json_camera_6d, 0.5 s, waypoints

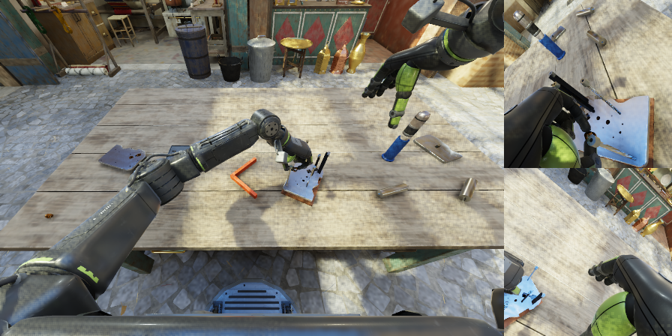R 279 -135 390, 0 64 77, 0 -77 64, 96, tips 15 -12 123, 21 106 124, 4 106 125, -13 107 122, -28 104 102. L 150 5 613, 5 63 77, -99 16 -6, 3, tips 18 -33 107, 19 -58 109, 6 -45 63, -10 -43 56, -22 -42 51. Base. Head 0 50. Camera 554, 0 -64 -77
{"right": {"position": [0.279, -0.135, 0.390], "rotation": [-1.000, 0.000, -0.002, -0.001, -0.767, 0.642], "gripper": 0.096, "thumb": [0.015, -0.012, 0.123], "index": [0.021, 0.106, 0.124], "middle": [0.004, 0.106, 0.125], "ring": [-0.013, 0.107, 0.122], "little": [-0.028, 0.104, 0.102]}, "left": {"position": [0.150, 0.005, 0.613], "rotation": [0.161, 0.757, -0.634, -0.986, 0.156, -0.063], "gripper": 0.003, "thumb": [0.018, -0.033, 0.107], "index": [0.019, -0.058, 0.109], "middle": [0.006, -0.045, 0.063], "ring": [-0.010, -0.043, 0.056], "little": [-0.022, -0.042, 0.051]}, "base": [0.000, 0.000, 0.000], "head": [0.001, 0.872]}

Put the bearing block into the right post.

{"right": {"position": [0.279, -0.135, 0.390], "rotation": [-1.000, 0.001, 0.000, -0.001, -0.767, 0.642], "gripper": 0.096, "thumb": [0.015, -0.012, 0.123], "index": [0.021, 0.106, 0.124], "middle": [0.004, 0.106, 0.125], "ring": [-0.013, 0.107, 0.122], "little": [-0.028, 0.104, 0.102]}, "left": {"position": [0.149, 0.031, 0.643], "rotation": [0.161, 0.758, -0.632, -0.986, 0.157, -0.063], "gripper": 0.000, "thumb": [0.019, -0.039, 0.103], "index": [0.019, -0.051, 0.105], "middle": [0.007, -0.045, 0.063], "ring": [-0.010, -0.044, 0.055], "little": [-0.022, -0.041, 0.051]}, "base": [0.000, 0.000, 0.000], "head": [0.001, 0.872]}
